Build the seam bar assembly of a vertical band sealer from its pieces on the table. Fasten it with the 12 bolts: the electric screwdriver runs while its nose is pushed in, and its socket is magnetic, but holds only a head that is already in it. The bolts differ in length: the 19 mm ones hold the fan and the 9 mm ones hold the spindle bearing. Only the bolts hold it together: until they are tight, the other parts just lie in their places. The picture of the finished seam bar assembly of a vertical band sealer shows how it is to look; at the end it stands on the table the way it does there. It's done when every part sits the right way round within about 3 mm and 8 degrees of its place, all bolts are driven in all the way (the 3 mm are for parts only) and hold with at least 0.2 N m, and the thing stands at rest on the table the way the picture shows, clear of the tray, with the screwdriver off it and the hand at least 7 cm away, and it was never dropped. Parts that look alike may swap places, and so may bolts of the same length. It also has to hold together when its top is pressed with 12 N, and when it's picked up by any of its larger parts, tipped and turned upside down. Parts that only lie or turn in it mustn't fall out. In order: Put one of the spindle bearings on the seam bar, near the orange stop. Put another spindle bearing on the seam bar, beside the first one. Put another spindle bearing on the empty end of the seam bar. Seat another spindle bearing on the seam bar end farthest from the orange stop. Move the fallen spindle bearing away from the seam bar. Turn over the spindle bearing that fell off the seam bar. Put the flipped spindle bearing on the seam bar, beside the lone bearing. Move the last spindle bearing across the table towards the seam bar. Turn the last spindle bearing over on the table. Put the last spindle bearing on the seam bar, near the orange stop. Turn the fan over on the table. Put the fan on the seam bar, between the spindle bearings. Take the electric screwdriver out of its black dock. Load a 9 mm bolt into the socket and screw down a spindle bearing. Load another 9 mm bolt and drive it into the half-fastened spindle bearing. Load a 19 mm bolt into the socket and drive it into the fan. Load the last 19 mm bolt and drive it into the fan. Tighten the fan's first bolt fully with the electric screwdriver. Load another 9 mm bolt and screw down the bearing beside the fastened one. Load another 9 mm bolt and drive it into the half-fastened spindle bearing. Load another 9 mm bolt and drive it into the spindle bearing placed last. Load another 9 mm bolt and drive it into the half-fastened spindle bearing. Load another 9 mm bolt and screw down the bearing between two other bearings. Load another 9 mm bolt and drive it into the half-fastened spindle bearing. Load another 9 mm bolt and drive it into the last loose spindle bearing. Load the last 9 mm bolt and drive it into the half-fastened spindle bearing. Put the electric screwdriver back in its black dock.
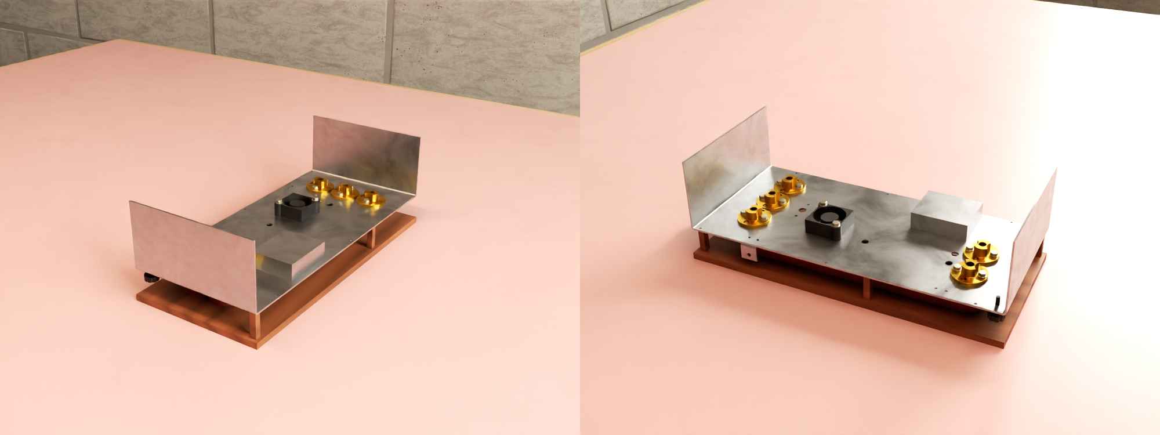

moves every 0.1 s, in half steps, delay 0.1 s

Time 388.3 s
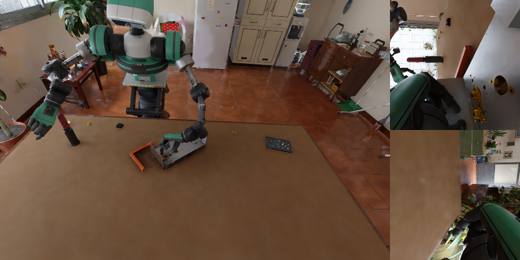C542 R345648388435571473538500407023t515521624i515573625m507544574r490540566l479539560e315624489 L479673389454571446579506440000t516464622i517444623m507456572r490459564l479461558e521639480

Lt499510503m499500502
Lm500500502
hold
Lt500501500
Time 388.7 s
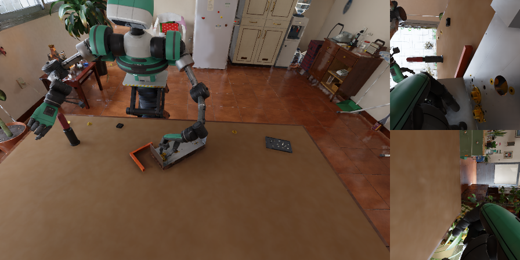C542 R345648388435571473538500407023t515521624i515573625m507544574r490540566l479539560e315624489 L479673389454571446580506440009t515471624i515437625m506456574r490459566l479461560e521639480

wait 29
L500506500
L500516500
L500524500
L502522501
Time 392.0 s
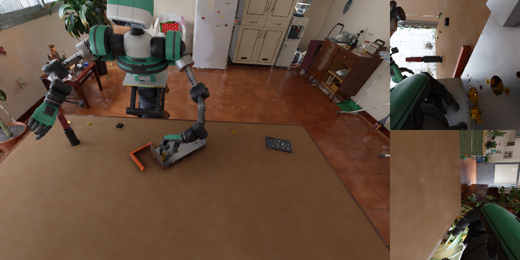C542 R345648388435571473538500407023t515521624i515573625m507544574r490540566l479539560e315624489 L479675389454571446580506440010t515471624i515436625m506456574r490459566l479461560e521639480

L502518501
L502514501
L500510500
L502508501
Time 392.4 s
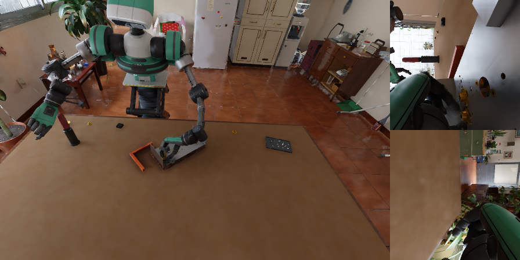C542 R345648388435571473538500407023t515521624i515573625m507544574r490540566l479539560e315624489 L480679389454571446580506440010t515471624i515436625m506456574r490459566l479461560e520640480

L502506501
L500506500
L500504500
L500504500
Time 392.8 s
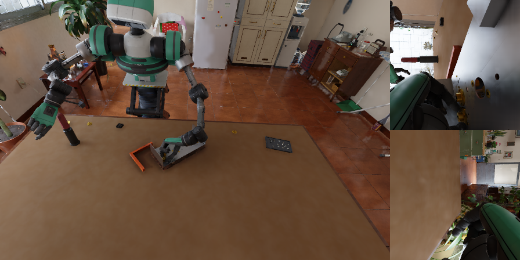C542 R345648388435571473538500407023t515521624i515573625m507544574r490540566l479539560e315624489 L480680389454571446580506440009t514470624i515436625m506456574r490459566l479461560e520640480

L500504500t501498500i500501500
Lt501496500i500503500
Lt502496500
Lt502496500i500504500
Lt502496500i500504500
Lt502496500i500504500
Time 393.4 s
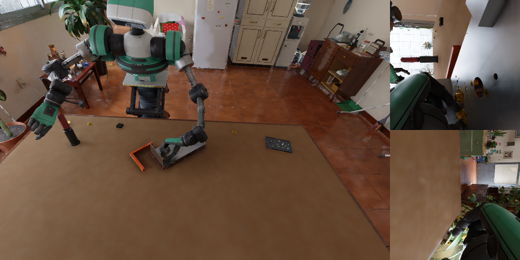C542 R345648388435571473538500407023t515521624i515573625m507544574r490540566l479539560e315624489 L480680389454570446580505440005t513467624i515439625m506456574r490459566l479461560e520640480

Lt502500500i501505500
Lt502497499i500504499
Lt502492498i501508497m500500498r500500498l500499498
Lt503486496i502513495m500500497r500500497l500500497
Li502513495m500500497l501500497
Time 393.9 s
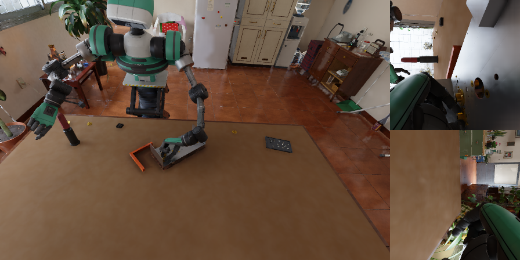C542 R345648388435571473538500407023t515521624i515574625m507544574r490540566l479539560e315624489 L480680389454570446580506440002t514465624i516442625m506456573r490459565l479461559e520640480

Lt503487496m500500497r500500497l501500497
Lm500500497r500500497
Lm500500497r500500497l500500498
Lm500500497r500500497l500500498
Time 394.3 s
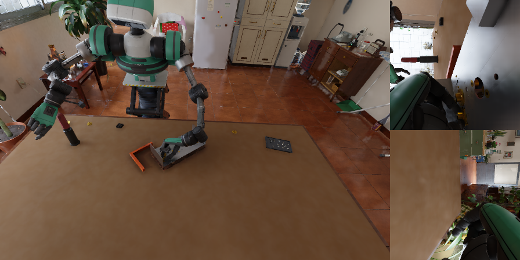C542 R345648388435571473538500407023t515521624i515574625m507544574r490540566l479539560e315624489 L480680389454570446580506440001t514465624i516442625m507456570r490459562l480461556e520640480

Lm500500497l500500498
Lm500500497r500499497l500499498
Lm500500497
Ll500499499
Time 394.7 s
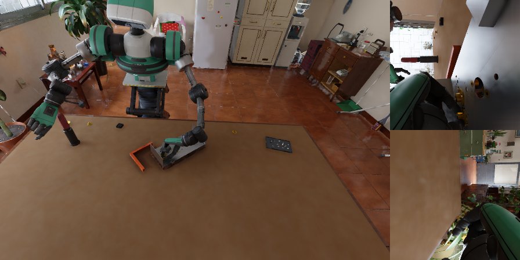C542 R345648388435571473538500407023t515521624i515574625m507544574r490540566l479539560e315624489 L480680389454570446580506440001t514465624i516442625m507456565r490459558l479460553e520640480

Lm500499498r499499499
Ll500499499
Lr499499499
Lr500499499l499499499
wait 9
Lt503488496i502512496
L500498500t502490497i501510497
L499492502501498498500t502492498i501508498
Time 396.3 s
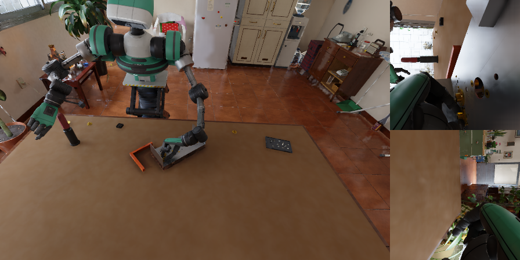C542 R345648388435571473538500407023t515521624i515574625m507544574r490540566l479539560e315624489 L480680389454570446580506440002t514465624i516442625m507455563r490457556l478458551e520640480

L496476507t502493498i501507498m500500501l501500501
L492460516500494500500t502494498i501506498r500500501
L481460540500486500500t501495499m500501502r500501502l501501502
L471472562500478500500m500501502
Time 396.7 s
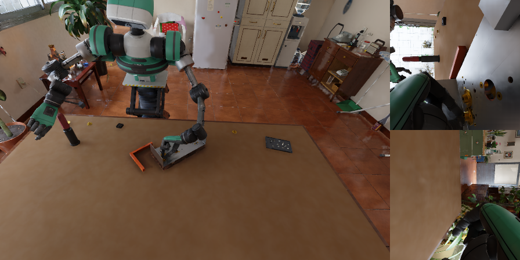C542 R345648388435571473538500407023t515521624i515574625m507544574r490540566l479539560e315624489 L479676390456571445581505441000t515460623i517447624m507455563r490457556l478458551e522641482

L470490564499478502500t500499500i500501500m500501502r500501502e541522580
L508504484500506500500i500501500m500500502l500500501
Li500501500r500500501
Lr500500501
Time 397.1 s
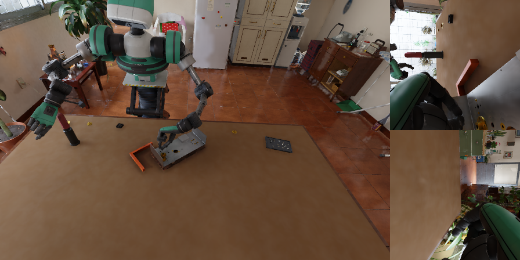C542 R345648388435571473538500407023t515521624i515574625m507544574r490540566l479539560e315624489 L476674398462571441586504449000t515460623i517447624m507456566r490458559l479459553e527644492

Lm500500501
Ll500501501
hold
hold
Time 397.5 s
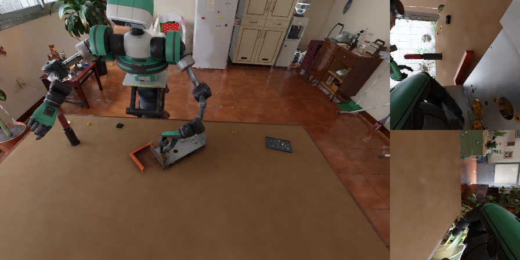C542 R345648388435571473538500407023t515521624i515574625m507544574r490540566l479539560e315624489 L477674394459571443584505445000t515460623i517447624m507456567r490458559l479459554e525642487

hold
hold
Lr500500501
hold
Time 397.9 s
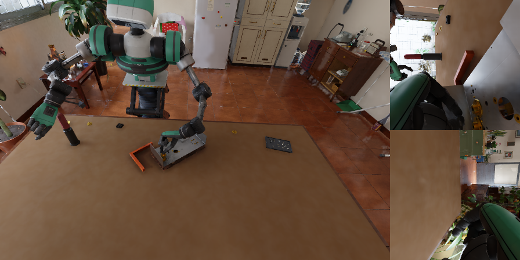C542 R345648388435571473538500407023t515521624i515574625m507544574r490540566l479539560e315624489 L477674394459571443584505445000t515460623i517447624m507456567r490458559l479460554e525642487

L500494500t501493498i501507498m500500501
L500482500t502482493i503517492
L500476500t502481492i503517491
L502484501498500499500t501491497i500508496m500500502r500501502l500500502
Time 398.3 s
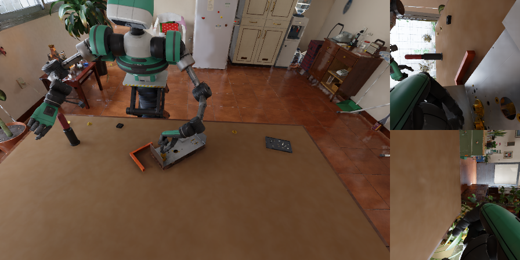C542 R345648388435571473538500407023t515521624i515574625m507544574r490540566l479539560e315624489 L477672394459571443584505445000t515458623i518449624m507456568r490458560l479460554e525642487

L500498500497500498500t500504501i497498500m500501505r500501504l500501504
L499504502497500498500t500515502i497486502m500500505r500501505l500501505
L497506501497500498500t500509501i498491501m500500504
L500506500497500498500t500510501i498489501
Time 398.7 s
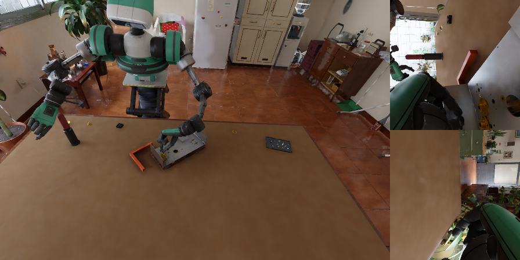C542 R345648388435571473538500407023t515521624i515574625m507544574r490540566l479539560e315624489 L477671394460571442584503445000t515463624i517444625m507457573r490460564l479461558e526642487

L500504500498500496500t500511500i499489500
Lt501511500i500489500
L500500500t500507500
hold
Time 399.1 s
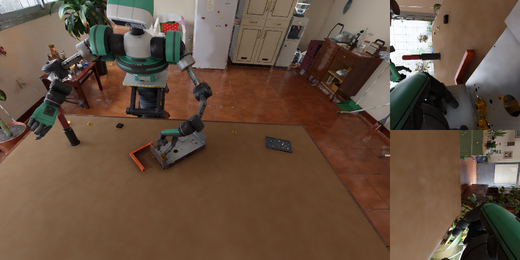C542 R345648388435571473538500407023t515521624i515574625m507544574r490540566l479539560e315624489 L477672394461571441584500445019t515477624i515429625m507456574r490460566l479461560e526642488

Lt500501500
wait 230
L500496500
L500484500
L502474494499504502500t500496500i500503500
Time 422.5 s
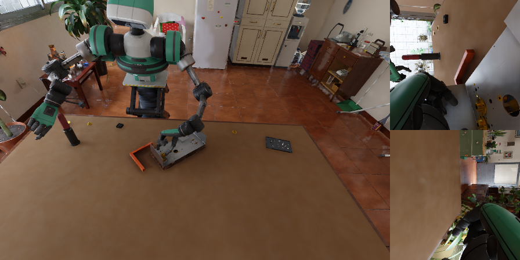C542 R345648388435571473538500407023t515521624i515574625m507544574r490540566l479539560e315624489 L477672394461571441584500445023t515480624i515426625m507456574r490460566l479461560e526642488

L506480487501512503500t500495500i500509500
L509492479504520505500t500495500i500504500
L511504476506524506500t500496500i500505500
L509512479506520506500t500496500i500503500
